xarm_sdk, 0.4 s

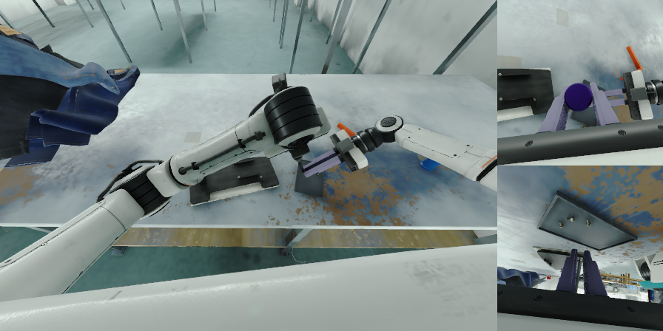R 446 -245 44, -7 79 -61, -100 -9 -1, 12. L 451 -166 183, 53 -32 -79, 8 -90 42, 37. Base. Head -6 54. Camera 143 -8 527, 58 -6 -81, -10 -99 0
right.set_servo_cartesian([446.3, -244.9, 44.2, -179.3, 52.1, -84.2])
right.set_gripper_position(77)
left.set_servo_cartesian([451.3, -166.0, 183.2, 151.8, -26.6, 18.8])
left.set_gripper_position(248)
base.move(0.0, 0.0, 0.0)
head.move(-6.0, 54.0)

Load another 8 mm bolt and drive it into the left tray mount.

right.set_servo_cartesian([447.5, -259.5, 51.0, -179.4, 52.0, -84.3])
right.set_gripper_position(143)
left.set_servo_cartesian([451.1, -166.0, 184.8, 151.8, -26.6, 18.8])
left.set_gripper_position(7)
